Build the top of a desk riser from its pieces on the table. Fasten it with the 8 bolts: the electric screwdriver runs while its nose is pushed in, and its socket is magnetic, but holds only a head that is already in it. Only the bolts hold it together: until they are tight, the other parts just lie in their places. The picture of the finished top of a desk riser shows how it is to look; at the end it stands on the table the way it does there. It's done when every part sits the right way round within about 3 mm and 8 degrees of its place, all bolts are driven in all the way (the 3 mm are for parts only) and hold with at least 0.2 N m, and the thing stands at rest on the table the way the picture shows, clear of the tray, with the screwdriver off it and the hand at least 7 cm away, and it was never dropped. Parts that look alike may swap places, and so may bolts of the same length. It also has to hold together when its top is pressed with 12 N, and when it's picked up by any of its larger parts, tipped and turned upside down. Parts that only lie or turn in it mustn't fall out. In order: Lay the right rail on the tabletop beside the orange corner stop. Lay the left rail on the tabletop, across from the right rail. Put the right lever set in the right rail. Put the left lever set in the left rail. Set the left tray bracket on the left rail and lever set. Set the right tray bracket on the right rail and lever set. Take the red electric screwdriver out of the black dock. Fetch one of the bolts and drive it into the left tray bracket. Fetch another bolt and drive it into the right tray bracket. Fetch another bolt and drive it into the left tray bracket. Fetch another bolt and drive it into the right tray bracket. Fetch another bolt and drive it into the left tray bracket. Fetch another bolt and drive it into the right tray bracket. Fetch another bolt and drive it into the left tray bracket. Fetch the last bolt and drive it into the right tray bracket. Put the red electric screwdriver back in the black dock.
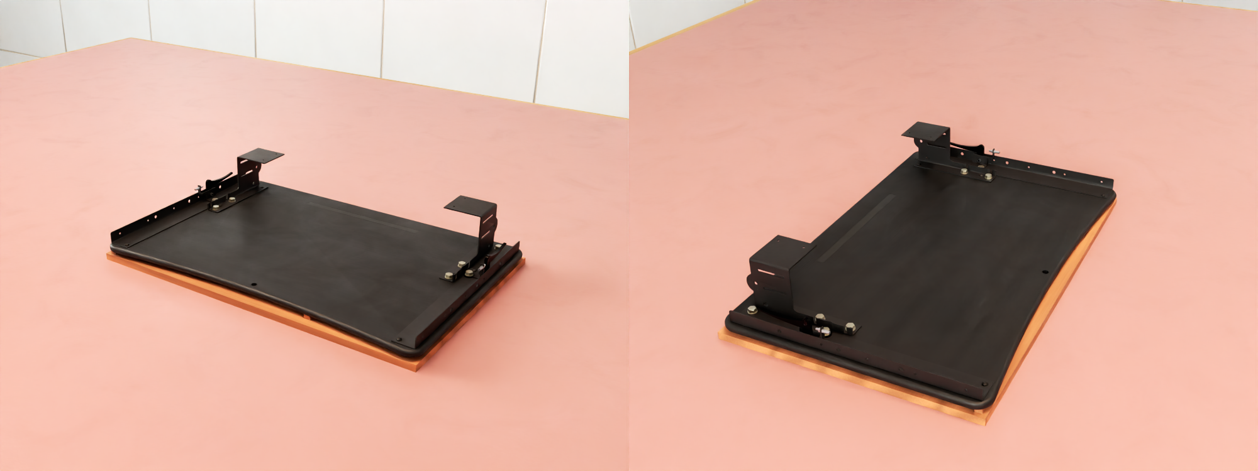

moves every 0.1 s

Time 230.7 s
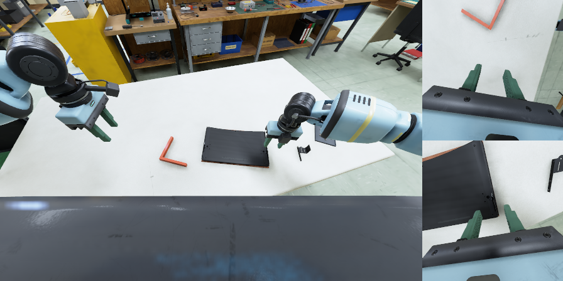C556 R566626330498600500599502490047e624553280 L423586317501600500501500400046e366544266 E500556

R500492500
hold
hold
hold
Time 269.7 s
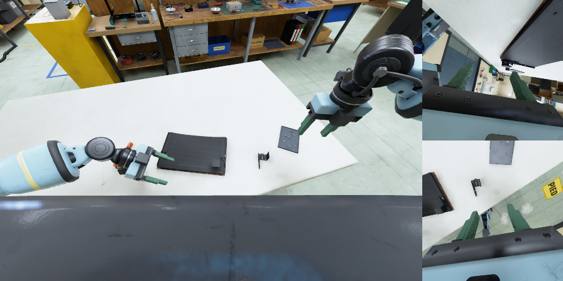C556 R579587316500600500599500490059e636538265 L463623299581557491511501599078e365567254 E500556

hold
hold
hold
hold
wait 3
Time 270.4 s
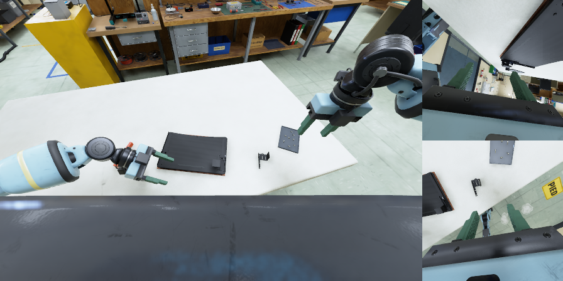C556 R579587316500600500599500490059e637538265 L463623299581557491511501599078e365567254 E500556

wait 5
R500500500500500500504 L500500500500500500503
R499503500499503501500 L497497502501501502500
R498506501498506502500 L492493504502502506497
R497512503497511504500 L485486507503503511500
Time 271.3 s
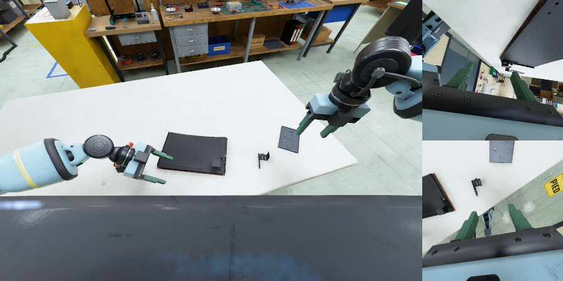C556 R579588316499600499599501487063e637538265 L462622300580559491512500599080e365565254 E500556

R496517504496516505500 L479480511504504515497
R494522505495520507500 L472475514505506520500
R493525506494523508503 L467471516505507523497
R493525506493525509500 L466468517506507524500
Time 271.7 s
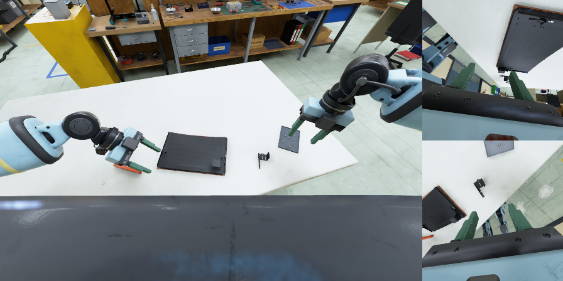C556 R576597319487599493590508457066e636542266 L449610306558581490521497598072e363556257 E500556

R493525506493525509500 L465467517506508525497
R493525506494525509500 L464465516506508525500
R493525506494525509505 L464466515506507524497
R493525506493525509500 L468469513506507522500
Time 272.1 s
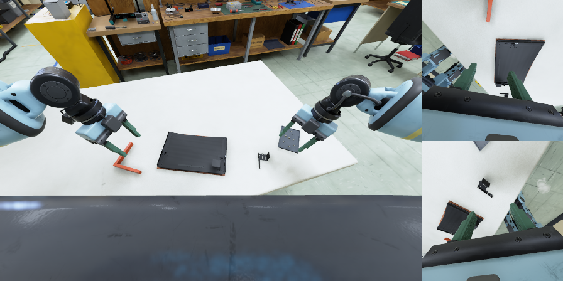C556 R573609321470595491565513425071e636548265 L434595313523597495533497594066e365549263 E500556

R493525507493525508500e500508498 L473473512505506519497e505484512
R492525508494525508500 L480480509503505514500
R493524508494525509504 L488488505502503509497
R493524507494525509500 L494495502501501505500
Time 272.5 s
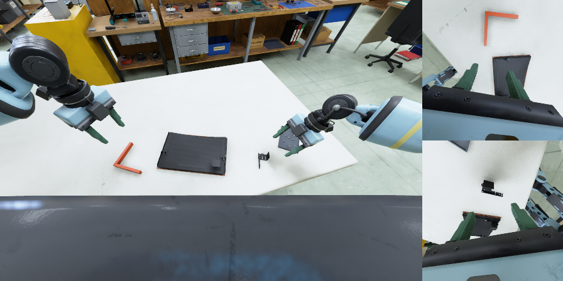C556 R570620325455589495530510405075e636552265 L425586317502600500539499592060e366544266 E500556

R493523508494525508500
R494522509494522508500
R495520507495519507500
R497514505497514505500
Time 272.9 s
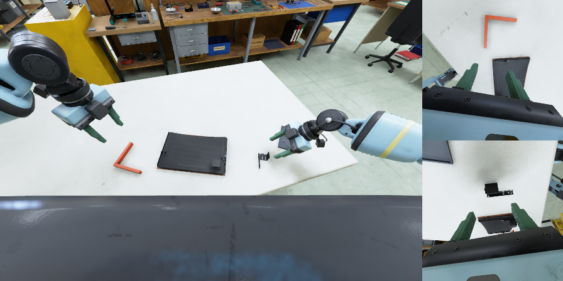C556 R567629328446584504499503400075e635557264 L424586317500600500540500592060e367543267 E500556

R498508503498509503505
R499504502
R500501500500501500497
hold
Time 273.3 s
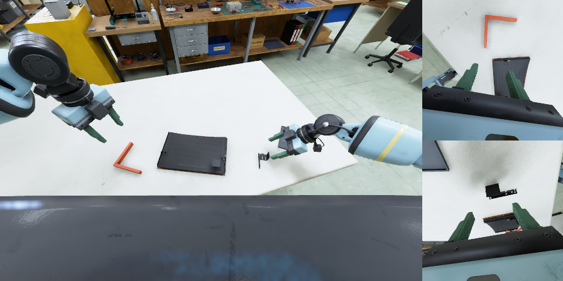C556 R567632329443582508487500401078e635558263 L424586317500600500540500592060e367543267 E500556

hold
hold
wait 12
R500501500500500500497
R500503500
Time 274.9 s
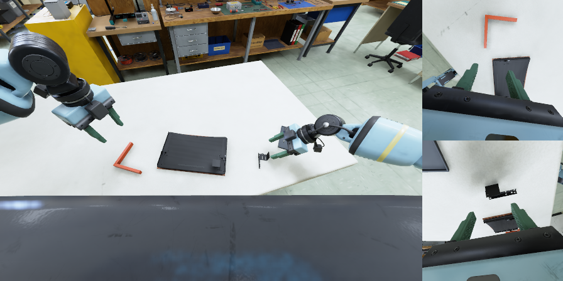C556 R567632329443582508487501401074e635558263 L424586317500600500540500592060e367543267 E500556

R500507499500500500490
R500512498
R500516498499500500489
R499519498
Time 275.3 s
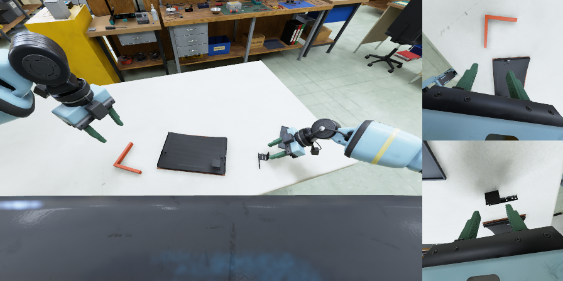C556 R567638329443582507487500401053e634560264 L424586317500600500540500592060e367543267 E500556

R499520497500501500495
R499517497
R499513499 L500500500
R498509500
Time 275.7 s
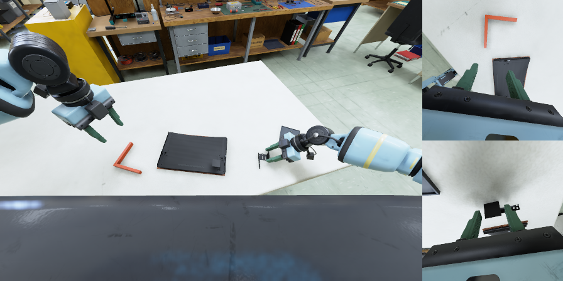C556 R566645328443582508486500401049e633564264 L424586317500600500540500592060e367543267 E500556

R498506500e498500504
R499504500
R500502501
hold
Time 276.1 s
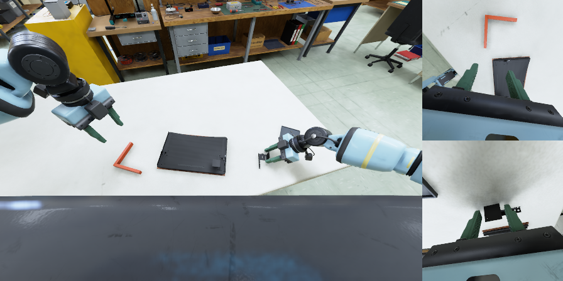C556 R566646328443582508486500401049e632564265 L424586317500600500540500592060e367543267 E500556

hold
R500500500500500500460
R500500500500500500460
R500500500500500500460
